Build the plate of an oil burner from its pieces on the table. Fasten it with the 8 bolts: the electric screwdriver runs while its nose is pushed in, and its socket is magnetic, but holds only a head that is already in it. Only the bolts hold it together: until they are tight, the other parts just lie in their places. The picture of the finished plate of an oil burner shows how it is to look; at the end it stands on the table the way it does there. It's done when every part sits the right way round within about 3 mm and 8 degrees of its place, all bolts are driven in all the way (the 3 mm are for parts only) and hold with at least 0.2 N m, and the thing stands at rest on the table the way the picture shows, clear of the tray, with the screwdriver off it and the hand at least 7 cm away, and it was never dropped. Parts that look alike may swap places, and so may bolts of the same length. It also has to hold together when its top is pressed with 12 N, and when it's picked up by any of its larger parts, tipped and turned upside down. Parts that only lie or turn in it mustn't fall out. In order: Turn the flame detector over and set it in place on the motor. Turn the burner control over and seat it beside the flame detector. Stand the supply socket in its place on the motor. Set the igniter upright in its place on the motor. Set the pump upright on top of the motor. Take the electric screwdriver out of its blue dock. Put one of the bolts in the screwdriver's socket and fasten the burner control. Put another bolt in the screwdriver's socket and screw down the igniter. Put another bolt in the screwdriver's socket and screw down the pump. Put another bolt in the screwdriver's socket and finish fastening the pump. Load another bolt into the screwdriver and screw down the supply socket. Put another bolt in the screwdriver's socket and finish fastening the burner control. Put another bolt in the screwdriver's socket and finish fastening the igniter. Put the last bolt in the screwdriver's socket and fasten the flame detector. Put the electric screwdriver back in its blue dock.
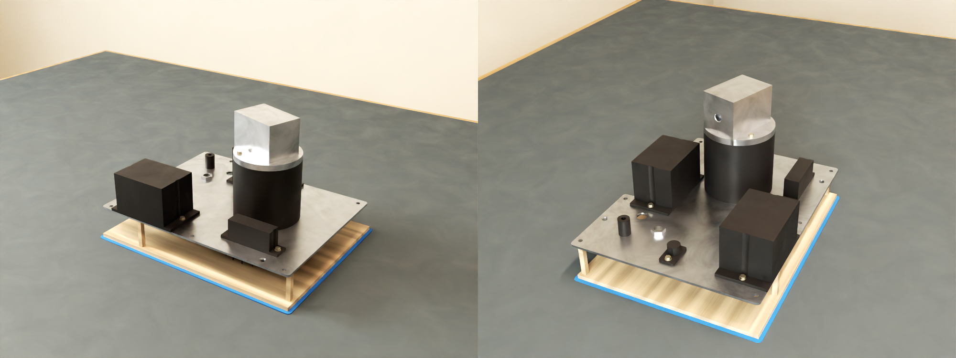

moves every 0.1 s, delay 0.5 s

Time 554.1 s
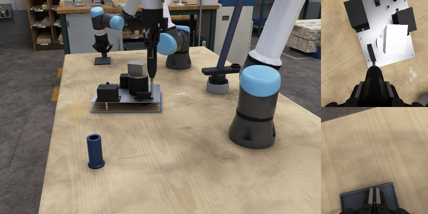C525 R411625710502595533600500493001 L492574523498600501528499596034

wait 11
L500502500
L500504500
L500505500
L500505500
L500505500
L500505500
hold
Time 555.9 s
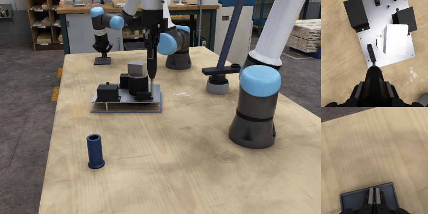C525 R411625710502595533600500493001 L492575523498600501528499596034

hold
L501504500
hold
L500504500
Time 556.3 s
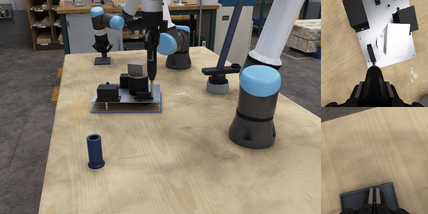C525 R411625710502595533600500493001 L492576523498600501528499596034

hold
hold
L501504500
hold
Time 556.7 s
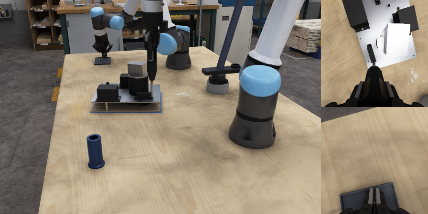C525 R411625710502595533600500493001 L492576523498600501528499596034

L500504500
hold
L500504499
hold
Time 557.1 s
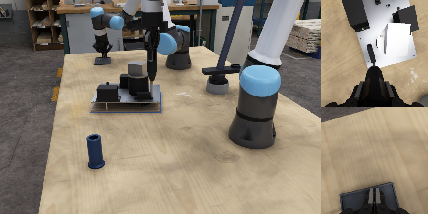C525 R411625710502595533600500493001 L492576523498600501528499596034

L501504500
hold
L500505500
hold
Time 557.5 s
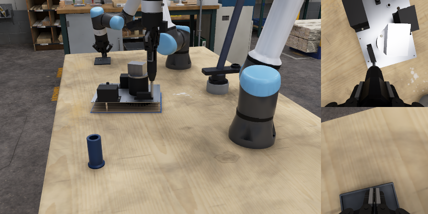C525 R411625710502595533600500493001 L492576523498600502528499596034

L500504500
hold
hold
L501504500
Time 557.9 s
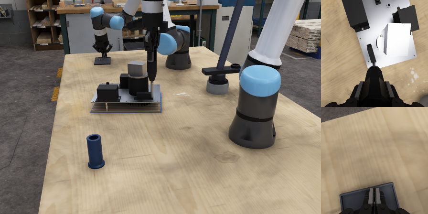C525 R411625710502595533600500493001 L492577523498600501528499596034

hold
L500504500
hold
hold
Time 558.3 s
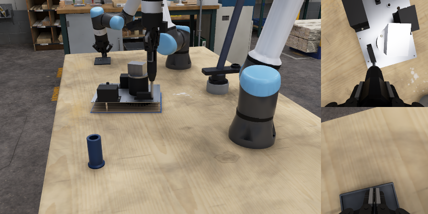C525 R411625710502595533600500493001 L492577523498600501528499596034

L501505500
hold
hold
hold
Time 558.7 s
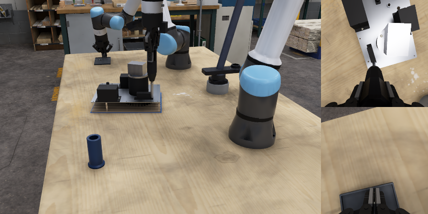C525 R411625710502595533600500493001 L492577523499600501528499596034

hold
hold
hold
hold
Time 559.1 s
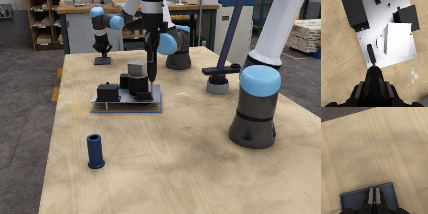C525 R411625710502595533600500493001 L492577523498600501528499596034

L500504499
L500505499
hold
L501504500
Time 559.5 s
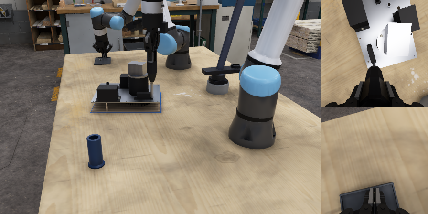C525 R411625710502595533600500493001 L492577523498600501528499596034

hold
hold
hold
L500505500
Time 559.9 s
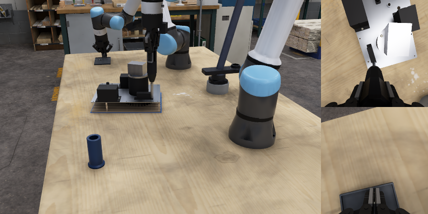C525 R411625710502595533600500493001 L492577523498600502528499596034

hold
hold
hold
hold
